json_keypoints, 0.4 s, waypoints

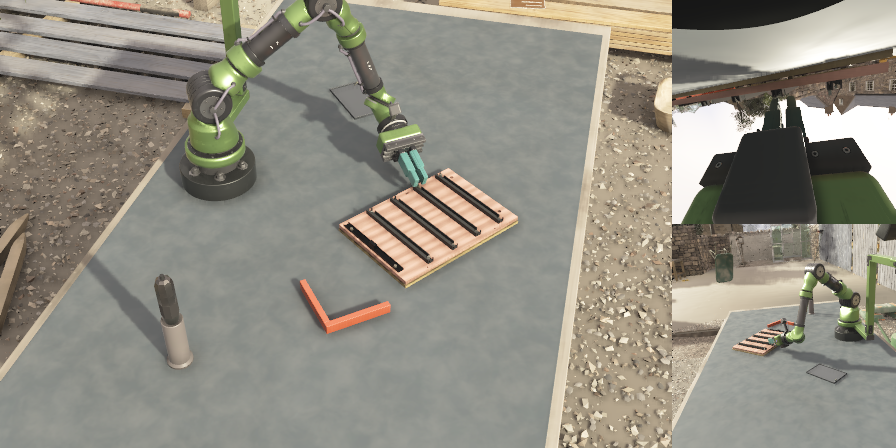R 446 62 47, 60 -73 -34, 77 63 0, 10. Camera 716 -1380 1203, -23 71 -66, 96 29 -2
{"arm": {"points": [374.3, 149.5, 87.6, 434.0, 52.4, 47.1, 457.4, 71.6, 47.1]}}

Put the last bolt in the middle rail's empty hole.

{"arm": {"points": [373.8, 158.1, 122.2, 422.6, 57.7, 75.7, 447.7, 74.4, 75.7]}}
